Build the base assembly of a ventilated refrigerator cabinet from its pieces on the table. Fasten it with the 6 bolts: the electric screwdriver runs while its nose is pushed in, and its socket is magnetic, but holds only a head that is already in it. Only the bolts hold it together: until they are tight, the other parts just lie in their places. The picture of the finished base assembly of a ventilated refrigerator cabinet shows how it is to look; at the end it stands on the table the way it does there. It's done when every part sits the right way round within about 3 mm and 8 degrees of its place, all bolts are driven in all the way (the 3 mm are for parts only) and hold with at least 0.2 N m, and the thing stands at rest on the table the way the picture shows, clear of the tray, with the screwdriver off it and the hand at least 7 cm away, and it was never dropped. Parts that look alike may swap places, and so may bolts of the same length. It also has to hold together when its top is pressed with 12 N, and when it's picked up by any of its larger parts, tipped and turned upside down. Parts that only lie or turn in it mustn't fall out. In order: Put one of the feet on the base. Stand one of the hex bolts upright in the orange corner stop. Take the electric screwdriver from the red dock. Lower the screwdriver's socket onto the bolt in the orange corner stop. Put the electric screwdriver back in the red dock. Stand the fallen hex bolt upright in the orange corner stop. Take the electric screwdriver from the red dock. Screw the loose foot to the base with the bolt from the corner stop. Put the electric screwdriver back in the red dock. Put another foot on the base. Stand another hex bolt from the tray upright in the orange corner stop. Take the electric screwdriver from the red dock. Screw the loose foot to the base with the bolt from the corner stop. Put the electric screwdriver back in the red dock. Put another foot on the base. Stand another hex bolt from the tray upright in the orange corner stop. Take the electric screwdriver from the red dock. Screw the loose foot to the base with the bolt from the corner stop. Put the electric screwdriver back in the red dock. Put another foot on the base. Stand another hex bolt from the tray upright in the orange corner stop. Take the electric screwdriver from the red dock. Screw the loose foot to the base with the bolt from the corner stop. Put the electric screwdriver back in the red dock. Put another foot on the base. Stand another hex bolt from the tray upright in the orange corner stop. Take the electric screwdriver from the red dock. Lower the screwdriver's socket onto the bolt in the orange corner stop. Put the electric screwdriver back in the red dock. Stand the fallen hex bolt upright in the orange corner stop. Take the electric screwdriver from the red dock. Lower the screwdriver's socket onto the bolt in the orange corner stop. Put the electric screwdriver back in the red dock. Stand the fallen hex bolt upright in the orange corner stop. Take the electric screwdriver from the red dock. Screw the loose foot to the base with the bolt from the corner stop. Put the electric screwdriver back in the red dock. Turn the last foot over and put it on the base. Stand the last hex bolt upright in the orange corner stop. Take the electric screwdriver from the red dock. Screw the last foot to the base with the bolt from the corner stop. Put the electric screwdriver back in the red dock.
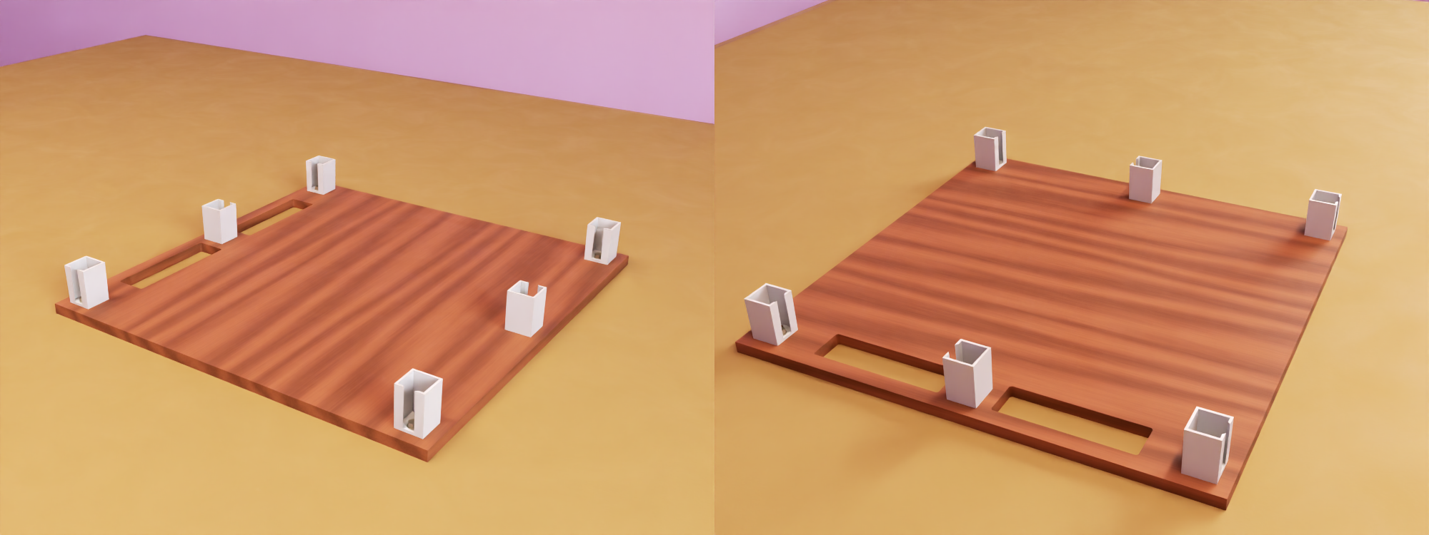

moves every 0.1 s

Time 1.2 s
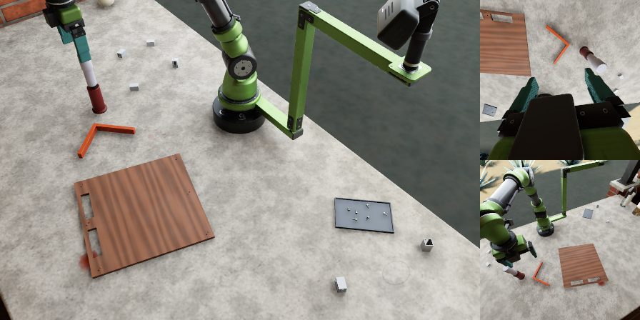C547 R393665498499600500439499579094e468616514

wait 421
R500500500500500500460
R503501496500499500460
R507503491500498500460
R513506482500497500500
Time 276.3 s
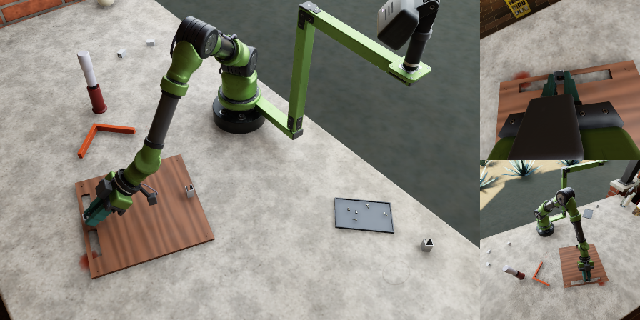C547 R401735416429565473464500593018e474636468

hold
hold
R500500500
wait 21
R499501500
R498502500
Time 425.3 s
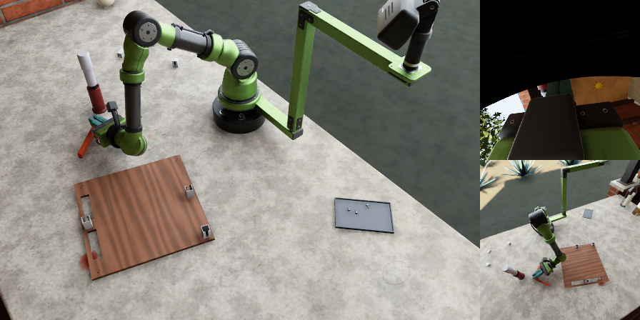C547 R386731505431524569429500429006e438645493

R500504501
R500505501
R499505501
R499504501
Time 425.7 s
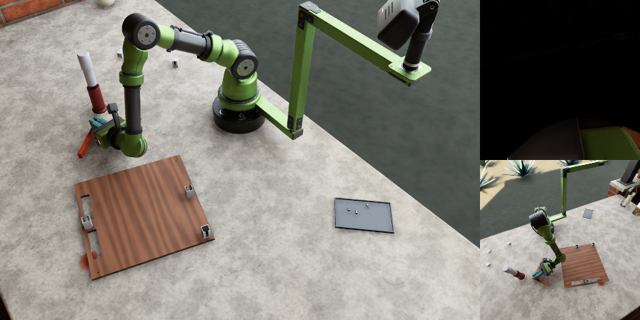C547 R385733505431524569429500429006e437647492

R500502502
R500501502
R499500502
R498500502
R497500501
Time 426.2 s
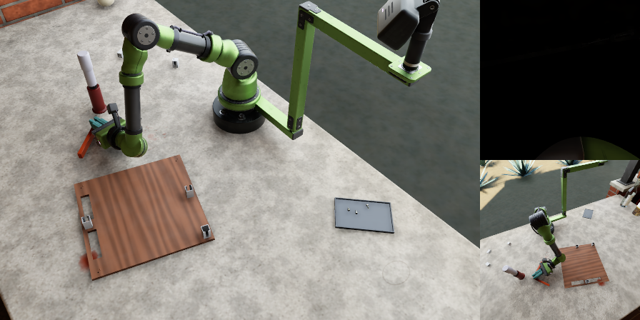C547 R385733506431524569429500429006e437647492

hold
hold
R498500501
hold
R499500501
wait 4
R499500501500500500514
hold
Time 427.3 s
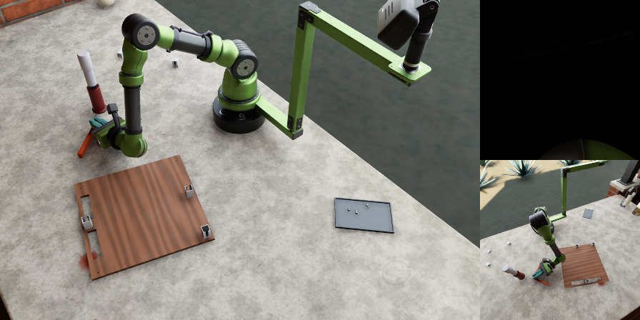C547 R385733506432524569429500429006e437647492

hold
R499500501
hold
hold
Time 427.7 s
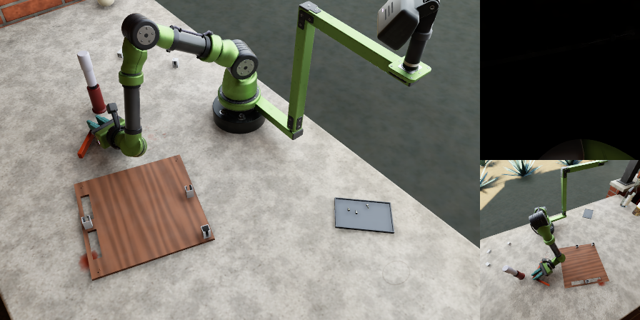C547 R385733506432524569429500429020e437647493

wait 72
R501499499
R502497498
R503492498
R505488499499500500540
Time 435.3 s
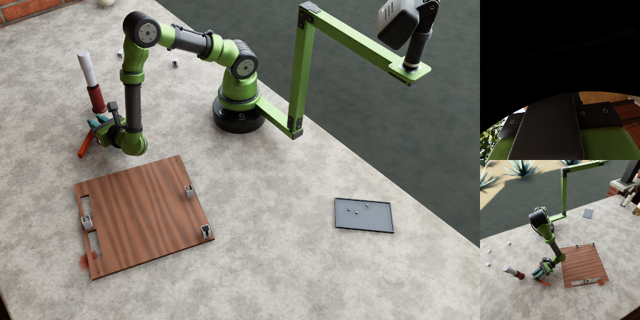C547 R386731505432524569429500429020e438646493

R510484503495502498540
R515481509491504496540e512472525
R520480517487506495535
R524482524483508494500
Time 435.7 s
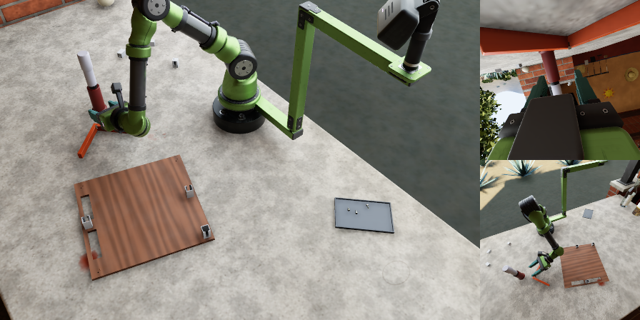C547 R393723511438539568424494435062e444634502

R526484529480510492500
R526486531479511491500
R524488530479512492500
R522489528479513492500
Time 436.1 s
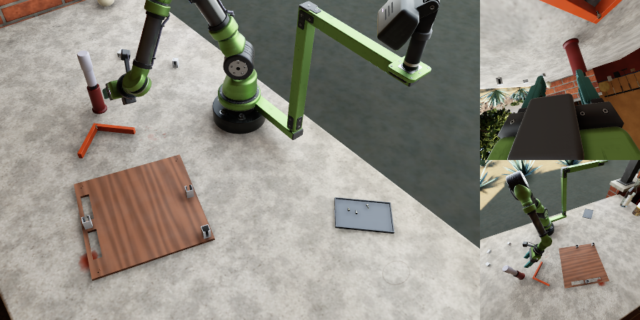C547 R404717524455566560414486452062e462618520

R518490526479512492500
R513490523479512492500
R508490520478512492500e534491498
R504490517477512493500
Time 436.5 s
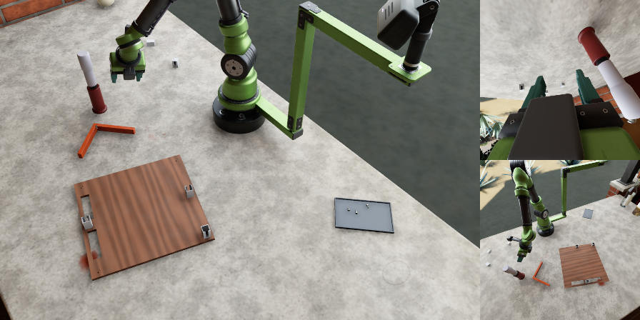C547 R409712534473587542405484473062e480612523

R499490514477511494500
R495490513477511494500
R490489510477510495500
R487489507477509496500e486503506
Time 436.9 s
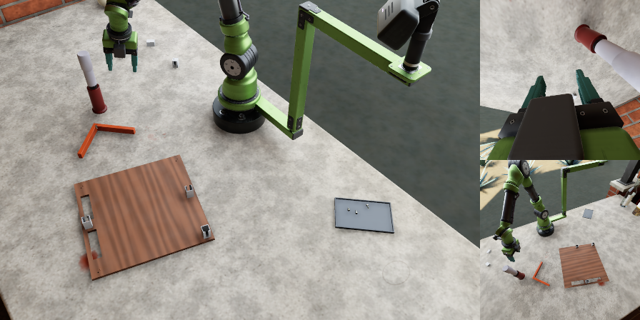C547 R406707539485598513401486494062e482612526

R483489505476508496500
R480489503476508497500e476507511
R478489504475508498500e473509512
R476489502475507499500e471512512
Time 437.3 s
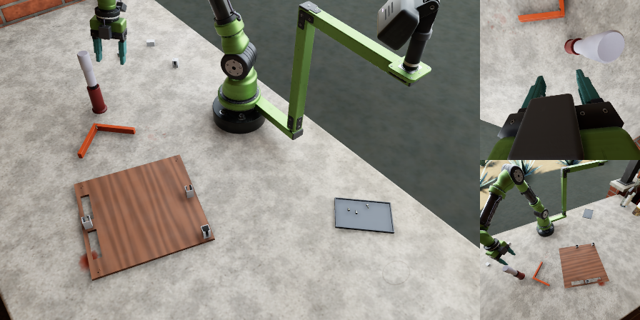C547 R397702541489597478401491510062e472615530

R475490502476506499500
R475491500477506499500e469516513
R478494496480505499500
R481498490485504500500e478513504
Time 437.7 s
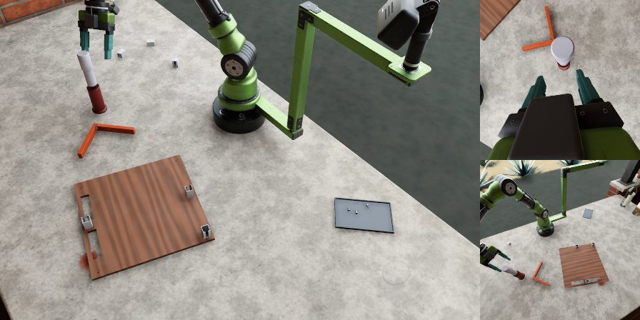C547 R387699540488585449402498520062e459621536

R487501488490503500500
R492503485495501500500e491504494
R496504488
R498503491
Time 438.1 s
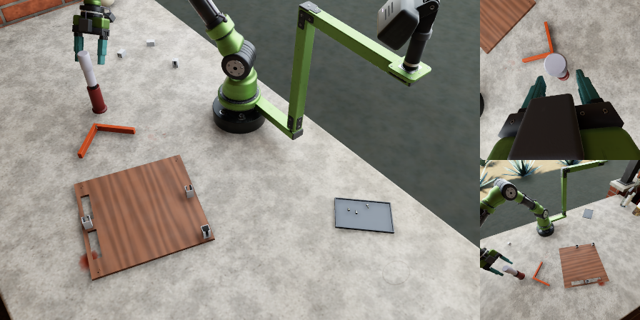C547 R384700535488582444402500521062e455624534

R499502496
hold
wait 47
R500500499
R499501496
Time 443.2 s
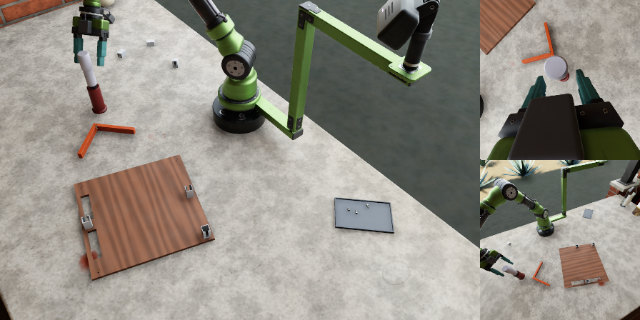C547 R383701534487582444402500522062e455624534

R498503492
R497505488
R497507485
R497507485
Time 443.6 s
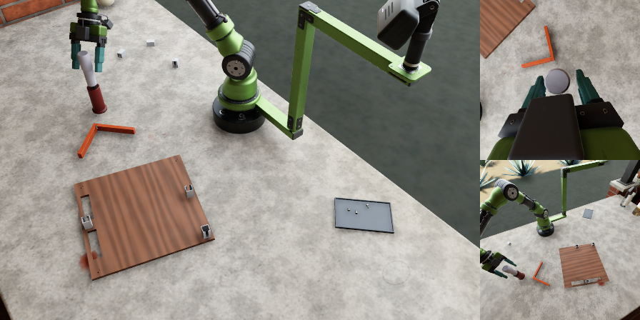C547 R382703528487582444402500522062e454624532

R497506486
R498504490
R499502494
hold
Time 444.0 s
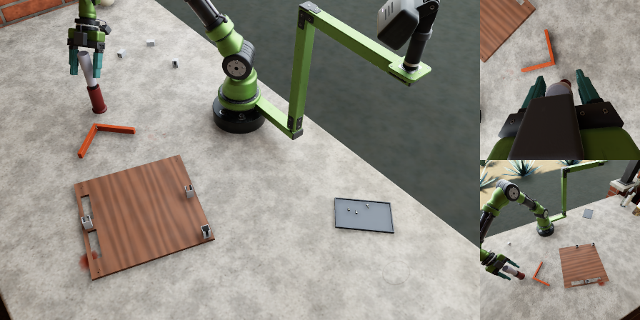C547 R381704524487582444402500522062e454624531

hold
R500500500500500500460
R500500500500500500460
R500500500500500500460
R500500500500500500460
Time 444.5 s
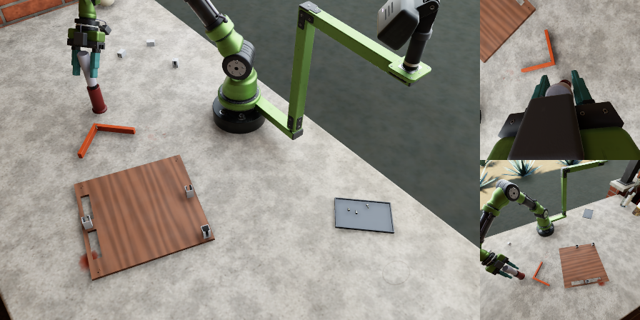C547 R381704524487582444402500522039e454624531

R500500500500500500460
R500500500500500500490
R500500500500500500490
R500500500500500500490
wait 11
R500498500
R500496500
R500490500
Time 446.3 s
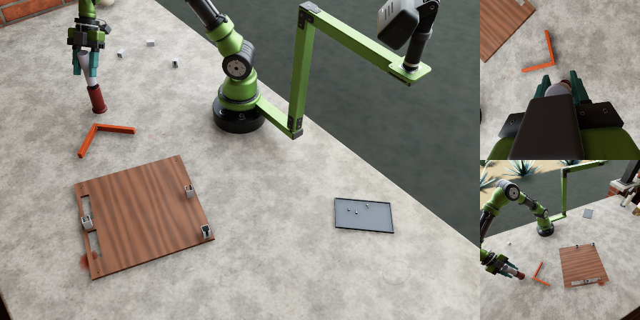C547 R382704524488582444402500522039e454624531

R500484500
R500477501
R499471501
R499468501
